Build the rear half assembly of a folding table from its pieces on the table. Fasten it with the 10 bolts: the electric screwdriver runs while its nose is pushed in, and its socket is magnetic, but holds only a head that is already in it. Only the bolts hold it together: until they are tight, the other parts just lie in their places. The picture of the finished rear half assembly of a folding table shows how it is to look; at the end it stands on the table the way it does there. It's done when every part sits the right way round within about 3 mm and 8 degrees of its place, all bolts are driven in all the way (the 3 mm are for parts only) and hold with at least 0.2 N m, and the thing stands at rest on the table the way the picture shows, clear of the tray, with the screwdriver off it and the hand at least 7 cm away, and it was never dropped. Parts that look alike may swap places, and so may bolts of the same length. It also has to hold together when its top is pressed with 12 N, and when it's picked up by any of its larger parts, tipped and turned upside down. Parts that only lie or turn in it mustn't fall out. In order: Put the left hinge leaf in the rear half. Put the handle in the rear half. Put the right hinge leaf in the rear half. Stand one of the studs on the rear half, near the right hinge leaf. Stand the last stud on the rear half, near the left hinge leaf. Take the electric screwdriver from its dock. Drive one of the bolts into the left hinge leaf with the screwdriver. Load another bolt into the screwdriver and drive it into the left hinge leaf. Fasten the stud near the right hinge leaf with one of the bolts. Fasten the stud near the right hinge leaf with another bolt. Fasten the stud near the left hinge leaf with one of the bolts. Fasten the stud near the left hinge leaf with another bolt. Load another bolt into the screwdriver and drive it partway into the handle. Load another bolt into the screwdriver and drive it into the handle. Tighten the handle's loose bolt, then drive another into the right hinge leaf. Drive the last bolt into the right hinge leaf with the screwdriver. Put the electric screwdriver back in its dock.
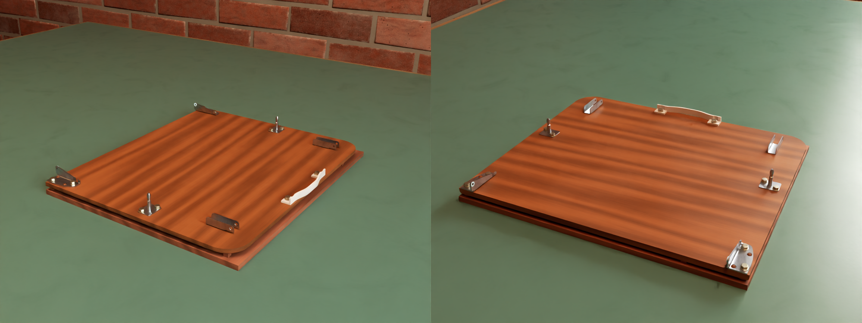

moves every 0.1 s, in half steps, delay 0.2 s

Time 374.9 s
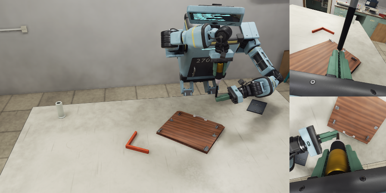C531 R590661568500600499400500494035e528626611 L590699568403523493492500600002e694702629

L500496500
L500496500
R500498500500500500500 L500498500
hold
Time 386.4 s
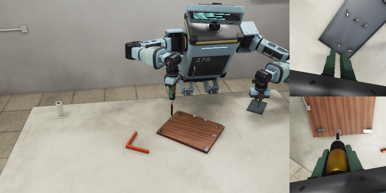C531 R530701583501600500456500410035e475651636 L665739604500600500599500487013e730682646

R499516503 L502520516
R500510500 L500518506
L501516502
L503512501
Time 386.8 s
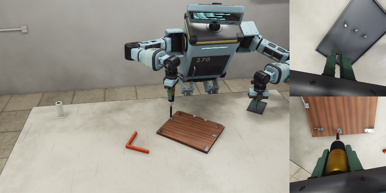C531 R530704583501600500456500410035e474652637 L666743607500600500599500487010e731683648

L503510501
hold
hold
L500500500500500500490
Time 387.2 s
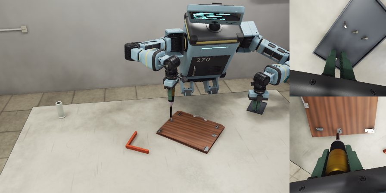C531 R530704583501600500456500410035e474652637 L666745608500600500599500487010e731684649

hold
hold
hold
L499500503
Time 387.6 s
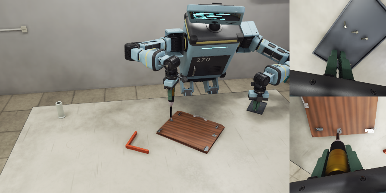C531 R530704583501600500456500410035e474652637 L666745607500600500599500487006e731684649

L501498513
L502498523
L502500523
L503502518500500500514
L502502510500500500505
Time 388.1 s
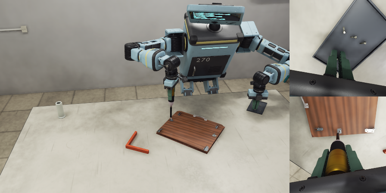C531 R530704583501600500456500410035e474652637 L666745612500600500599500487007e732684651

hold
hold
L500498500
L499488498
L500478496
